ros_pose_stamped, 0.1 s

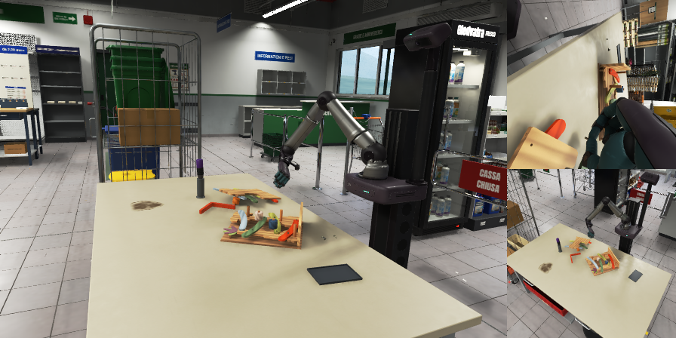R 401 -319 84, 64 -3 -77, 0 100 -4, 0, tips 18 41 106, 19 54 107, 7 45 65, -10 42 58, -21 41 53. Base. Camera 1198 1263 573, -38 -90 -22, -92 38 3
pose: {position: {x: 0.4007, y: -0.3193, z: 0.0840}, orientation: {x: -0.009, y: 0.940, z: -0.019, w: 0.341}}
gripper: {position: 0.0000}
thumb: {thumb_x: 0.0180, thumb_y: 0.0409, thumb_z: 0.1058}
index: {index_x: 0.0190, index_y: 0.0535, index_z: 0.1074}
middle: {middle_x: 0.0065, middle_y: 0.0448, middle_z: 0.0648}
ring: {ring_x: -0.0100, ring_y: 0.0425, ring_z: 0.0583}
little: {little_x: -0.0213, little_y: 0.0408, little_z: 0.0530}
base: {forward: 0.0000, left: 0.0000, turn_left: 0.000}

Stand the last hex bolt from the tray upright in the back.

pose: {position: {x: 0.3883, y: -0.3391, z: 0.0628}, orientation: {x: 0.004, y: 0.948, z: 0.005, w: 0.319}}
thumb: {thumb_x: 0.0187, thumb_y: 0.0431, thumb_z: 0.1046}
index: {index_x: 0.0199, index_y: 0.0511, index_z: 0.1052}
middle: {middle_x: 0.0065, middle_y: 0.0449, middle_z: 0.0642}
ring: {ring_x: -0.0100, ring_y: 0.0426, ring_z: 0.0582}
little: {little_x: -0.0210, little_y: 0.0407, little_z: 0.0531}
